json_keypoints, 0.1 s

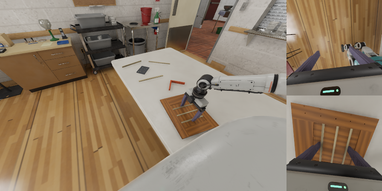R 329 -486 19, 0 0 -100, -99 17 0, 117. L 325 379 390, 1 -1 -100, 0 -100 1, 128. Base. Head -28 46. Camera 141 -38 571, 61 -33 -72, -47 -88 0
{"right": {"points": [329.5, -486.2, 138.9, 396.7, -497.9, 18.9, 262.2, -474.9, 18.9]}, "left": {"points": [324.6, 379.5, 510.1, 325.5, 304.9, 390.5, 325.1, 452.9, 389.7]}, "base": [0.0, 0.0, 0.000], "head": [-0.489, 0.803]}

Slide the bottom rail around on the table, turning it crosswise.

{"right": {"points": [329.1, -478.6, 138.9, 392.2, -482.4, 18.9, 265.9, -475.4, 18.9]}, "left": {"points": [324.6, 379.6, 510.1, 325.6, 304.9, 390.5, 325.2, 452.9, 389.7]}}
